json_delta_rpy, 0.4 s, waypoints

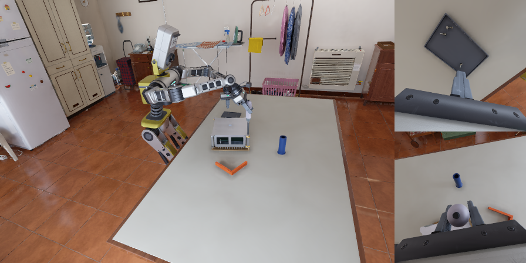R 667 -226 283, 58 0 -81, 0 -100 1, 35. L 444 257 63, -1 0 -100, -92 -39 1, 0. Base. Camera 768 -1410 873, -29 80 -52, 95 29 -9

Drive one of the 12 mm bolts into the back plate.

{"right": {"position": {"x": 0.3, "y": -0.9, "z": -5.1}, "rotation": {"roll": 0.0, "pitch": 0.4, "yaw": 0.0}, "grip": 0.13}, "left": {"position": {"x": 0.2, "y": -0.1, "z": 0.0}, "grip": 0.03}, "base": {"forward": 0.1, "left": 0.0, "turn_left": 0.0}}
